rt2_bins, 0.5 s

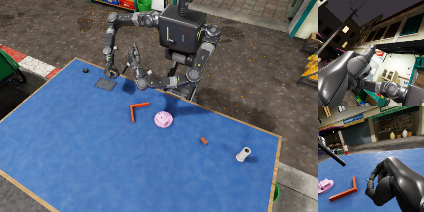R 471 -268 147, 24 81 -54, 94 -5 34, 0, tips 19 39 106, 19 51 108, 6 45 63, -10 43 56, -22 42 51. L 364 -130 368, -97 -21 13, -25 73 -64, 0, tips 65 -95 79, 22 -46 86, 5 -40 80, -11 -36 75, -29 -47 75. Base. Camera 1131 413 1065, -52 -28 -81, -46 89 -1

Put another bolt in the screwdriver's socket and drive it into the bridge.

0 128 137 134 161 122 124 255 128 128 128 128 128 128 128 128 128 128 128 128 128 128 128 128 121 119 127 126 125 255 128 128 128 128 128 128 128 128 128 128 128 128 128 128 128 128 128 128
